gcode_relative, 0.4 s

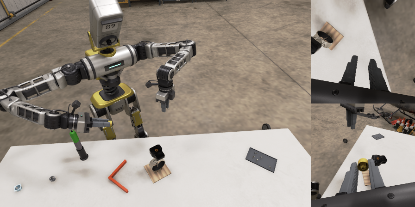R 398 -198 349, 32 87 -36, 92 -20 33, 21. L 436 102 302, -1 0 -100, -42 91 0, 23. Base. Camera 990 -337 944, -62 43 -65, 59 81 -3

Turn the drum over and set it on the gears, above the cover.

T1 G91 G1 X5.9 Y12.0 Z-0.2 A0.0 B0.0 C1.6 S0.0
T2 G91 G1 X-3.4 Y12.8 Z0.0 A0.1 B0.1 C1.8 S23.2
M100 (base) 0.0 0.0 -10.5
